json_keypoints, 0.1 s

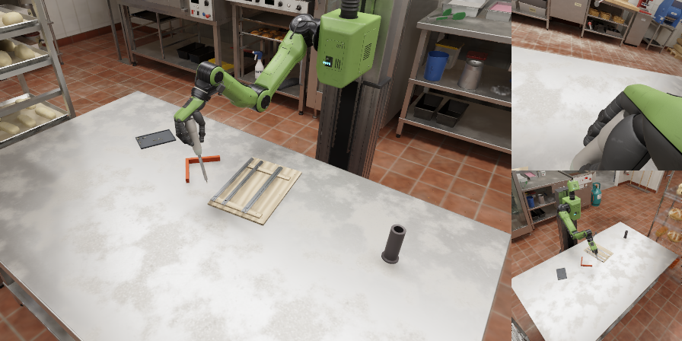R 706 -173 191, 11 24 -96, 92 -40 0, 21, tips 15 17 124, 24 52 125, 6 54 126, -10 43 56. Base. Camera 1399 643 845, -63 -50 -59, -62 78 0
{"arm": {"points": [693.0, -201.8, 307.1, 687.2, -164.3, 191.4, 724.5, -180.8, 191.4], "thumb": [15.2, 17.3, 124.1], "index": [24.3, 51.9, 125.5], "middle": [5.6, 54.1, 125.6], "ring": [-10.4, 43.5, 55.9]}, "base": [0.0, 0.0, 0.000]}

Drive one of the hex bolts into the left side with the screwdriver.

{"arm": {"points": [703.9, -166.6, 311.3, 701.3, -139.0, 193.8, 726.3, -145.6, 194.6], "thumb": [16.0, 37.4, 120.1], "index": [21.5, 43.0, 121.7], "middle": [5.2, 43.0, 119.6]}, "base": [-0.1, 0.0, 0.000]}
